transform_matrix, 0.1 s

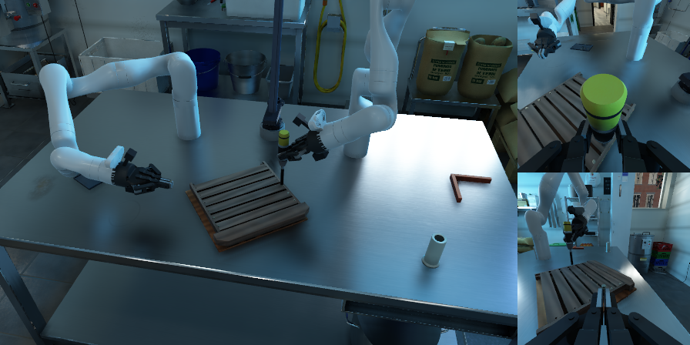R 522 -242 128, 0 99 -12, 100 0 0, 2. L 364 103 177, -19 -79 -58, -97 24 0, 31. Camera 1415 218 914, -78 -15 -61, -19 98 0
right matrix: -0.001 1.000 0.001 0.522 0.117 -0.001 0.993 -0.242 0.993 0.002 -0.117 0.128; gripper: 0.002
left matrix: -0.144 -0.970 -0.194 0.364 -0.566 0.241 -0.789 0.103 0.812 -0.004 -0.584 0.177; gripper: 0.031

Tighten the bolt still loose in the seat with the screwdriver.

right gripper: 0.000
left matrix: -0.144 -0.970 -0.194 0.362 -0.565 0.241 -0.789 0.104 0.813 -0.004 -0.583 0.176; gripper: 0.000
